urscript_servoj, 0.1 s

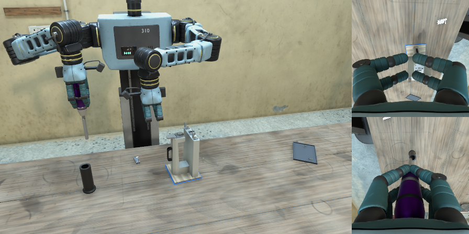R joints 85 49 -69 98 89 -107 48, 491 -229 351, 0 2 -100, 100 0 0, 0, tips 20 -7 130, 19 5 131, -19 9 129, -19 -9 129. L joints 86 8 -85 70 -96 95 -118, 520 -3 268, 0 3 -100, -100 -2 0, 6, tips 19 11 109, 19 -11 109, -19 -11 109, -19 11 109. Torso joints 760. Base. Camera 1328 -101 709, -87 19 -46, 22 98 0
servoj([1.4907, 0.8509, -1.2094, 1.7018, 1.5577, -1.8628, 0.8417]) # right
rq_move(255) # right
set_thumb([0.020, -0.007, 0.130]) # right
set_index([0.019, 0.005, 0.131]) # right
set_middle([-0.019, 0.009, 0.129]) # right
set_ring([-0.019, -0.009, 0.129]) # right
servoj([1.5079, 0.1462, -1.4755, 1.2209, -1.6729, 1.6496, -2.0595]) # left
rq_move(242) # left
set_thumb([0.019, 0.011, 0.109]) # left
set_index([0.019, -0.011, 0.109]) # left
set_middle([-0.019, -0.011, 0.109]) # left
set_ring([-0.019, 0.011, 0.109]) # left
set_torso([0.760])
set_base([0.000, 0.000, 0.0000])

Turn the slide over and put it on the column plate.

servoj([1.4940, 0.8457, -1.2092, 1.7035, 1.5583, -1.8664, 0.8485]) # right
set_thumb([0.019, 0.001, 0.126]) # right
set_index([0.019, -0.010, 0.123]) # right
set_middle([-0.019, -0.002, 0.124]) # right
set_ring([-0.019, 0.003, 0.124]) # right
servoj([1.5071, 0.1553, -1.4743, 1.2317, -1.6724, 1.6486, -2.0580]) # left
set_index([0.019, -0.010, 0.109]) # left
set_ring([-0.019, 0.010, 0.109]) # left
set_base([0.000, -0.022, -0.0001])
